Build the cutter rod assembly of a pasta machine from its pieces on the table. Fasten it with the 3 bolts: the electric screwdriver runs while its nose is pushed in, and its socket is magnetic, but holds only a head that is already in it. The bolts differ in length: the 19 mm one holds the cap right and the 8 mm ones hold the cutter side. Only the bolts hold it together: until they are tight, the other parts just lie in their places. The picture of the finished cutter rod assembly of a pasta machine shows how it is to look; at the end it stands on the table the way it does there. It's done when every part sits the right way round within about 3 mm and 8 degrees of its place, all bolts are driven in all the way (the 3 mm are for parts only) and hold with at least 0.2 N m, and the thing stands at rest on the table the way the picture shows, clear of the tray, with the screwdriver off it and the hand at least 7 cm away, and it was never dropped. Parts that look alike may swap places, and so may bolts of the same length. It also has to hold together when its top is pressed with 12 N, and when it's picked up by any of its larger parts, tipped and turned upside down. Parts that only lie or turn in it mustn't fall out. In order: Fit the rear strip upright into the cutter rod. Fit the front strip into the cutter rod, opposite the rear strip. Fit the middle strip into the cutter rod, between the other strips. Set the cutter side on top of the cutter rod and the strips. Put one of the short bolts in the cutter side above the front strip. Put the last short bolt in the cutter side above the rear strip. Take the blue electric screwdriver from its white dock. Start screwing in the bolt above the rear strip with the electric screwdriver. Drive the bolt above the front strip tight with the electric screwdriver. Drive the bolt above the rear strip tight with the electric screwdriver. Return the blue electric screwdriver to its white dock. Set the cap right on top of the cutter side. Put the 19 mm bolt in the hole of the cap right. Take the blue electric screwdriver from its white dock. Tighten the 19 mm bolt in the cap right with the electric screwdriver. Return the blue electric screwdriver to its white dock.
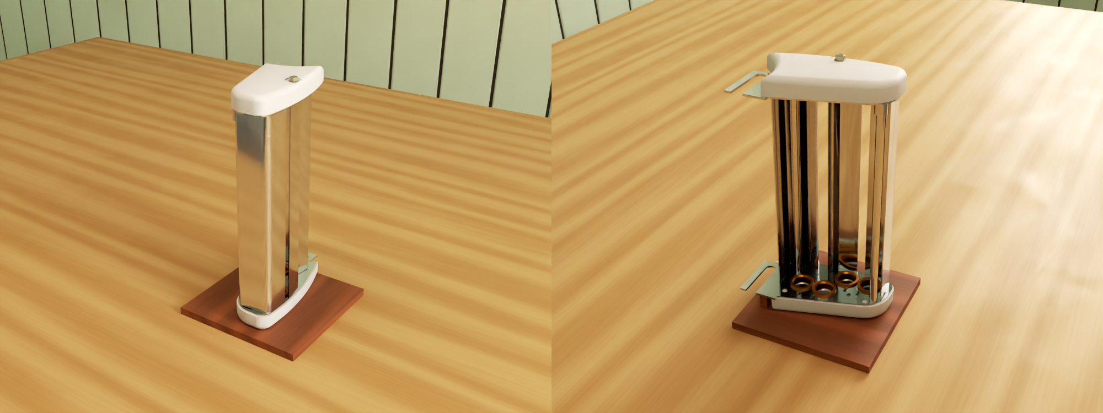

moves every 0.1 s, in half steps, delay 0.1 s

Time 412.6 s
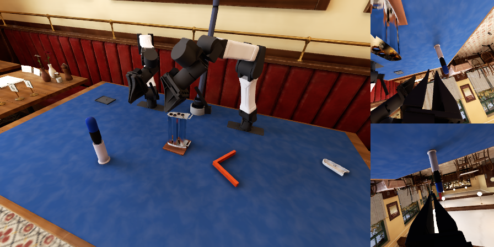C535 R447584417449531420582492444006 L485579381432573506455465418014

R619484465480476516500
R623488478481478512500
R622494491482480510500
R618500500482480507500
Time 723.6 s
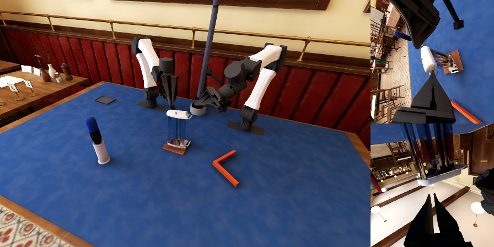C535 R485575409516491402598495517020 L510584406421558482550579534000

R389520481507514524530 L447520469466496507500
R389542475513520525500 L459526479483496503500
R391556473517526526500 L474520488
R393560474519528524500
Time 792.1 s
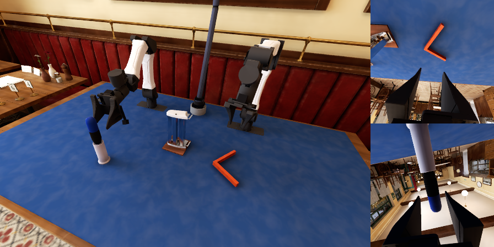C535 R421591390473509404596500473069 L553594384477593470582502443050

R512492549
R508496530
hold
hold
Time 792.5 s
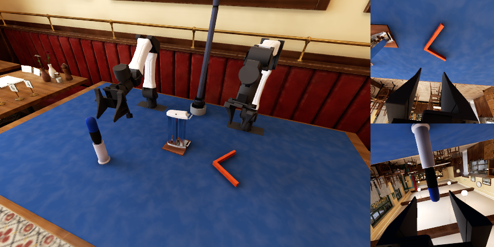C535 R423590396473510404596500473075 L553594384477593470582502443050

hold
hold
hold
hold
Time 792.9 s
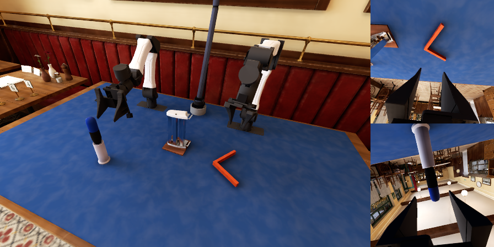C535 R423590396473510404596500473075 L553594384477593470582502443050

hold
hold
hold
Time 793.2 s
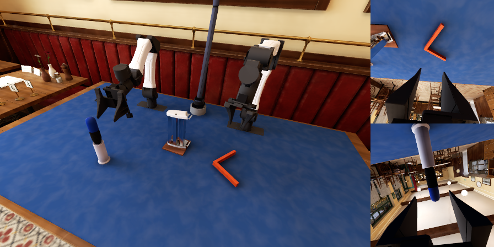C535 R423590396473510404596500473075 L553594384477593470582502443050

hold
hold
hold
hold
hold
hold
hold
hold
hold
hold
hold
hold
hold
hold
hold
hold
hold
hold
hold
hold
hold
hold
hold
hold
hold
hold
hold
hold
hold
hold
hold
hold
hold
hold
hold
hold
hold
hold
hold
hold
hold
hold
hold
hold
hold
hold
hold
hold
hold
hold
hold
hold
hold
hold
hold
L502502502
hold
hold
hold
hold
hold
hold
hold
hold
hold
hold
hold
hold
hold
hold
hold
hold
hold
hold
hold
L500500502
done
